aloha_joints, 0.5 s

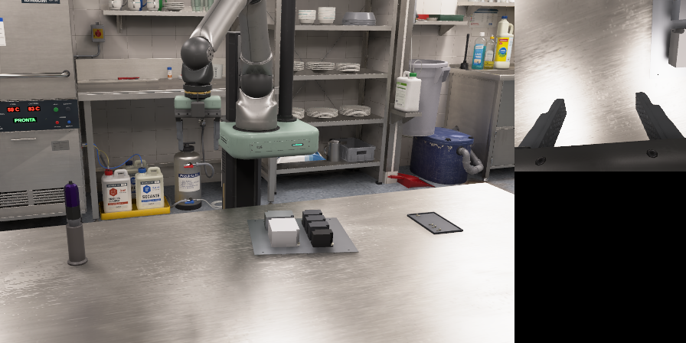R joints 22 33 -16 93 11 56 -29, 497 -306 278, 0 0 -100, 22 98 0, 76. Torso joints 582. Base. Camera 1755 -580 595, -91 31 -29, 32 95 2
[0.387, 0.572, -0.286, 1.622, 0.195, 0.972, -0.511, 0.69, 0.582, 0.000, 0.000, 0.000]

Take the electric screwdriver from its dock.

[0.387, 0.572, -0.286, 1.622, 0.196, 0.973, -0.511, 0.69, 0.582, -0.001, -0.114, 0.001]
